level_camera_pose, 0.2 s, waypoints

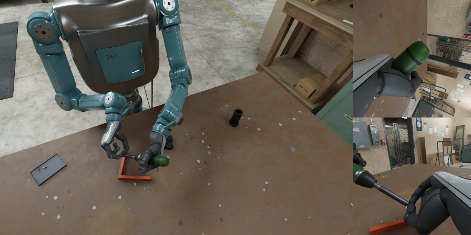R -179 646 308, 53 63 -57, -59 -21 -78, 0, tips 18 40 106, 20 52 107, 6 45 63. L -107 522 219, -65 -40 -65, -15 -77 63, 0, tips 35 -64 103, 20 -38 68, 6 -38 66. Base. Camera 744, 2 79 61, 100 -3 0
R455661327553563443441479422000t500500500i500500500m500500500 L473630305435460435485423563000t500500500i500500500m500500500 B500500500

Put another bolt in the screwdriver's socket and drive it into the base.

R455662327552564444440480422000t501505497i500496497 L473630305435460435485423562000t499498499i501492490m500490491
